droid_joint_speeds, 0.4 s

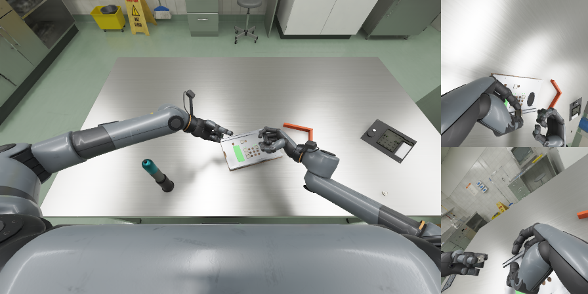R joints -11 63 -37 113 -10 10 135, 451 -144 117, 7 95 -29, 98 -12 -17, 5, tips 17 31 108, 25 61 109, 6 44 75, -13 40 67. L joints 39 55 -61 114 91 -39 109, 471 -32 135, -27 -96 -9, -39 2 92, 2, tips 16 -33 124, 25 -60 125, 6 -44 67, -13 -42 60. Torso joints 669. Base. Head 0 60. Camera 117 0 647, 50 0 -87, 0 -100 0

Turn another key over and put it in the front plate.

[-0.62, 0.36, 0.51, 0.23, -0.27, -0.46, -0.31, 0.95, 0.000, 0.000, 0.000, 0.000, 0.000, 0.000, 0.000, 0.000, 0.000, 0.000, 0.000, 0.000, 0.18, -0.27, -0.10, -0.27, -0.11, -0.15, -0.87, 1.00, 0.000, 0.000, 0.000, 0.000, 0.000, 0.000, 0.000, 0.000, 0.000, 0.000, 0.000, 0.000, 0.000, 0.000, 0.000, 0.000, 0.00, 0.00]
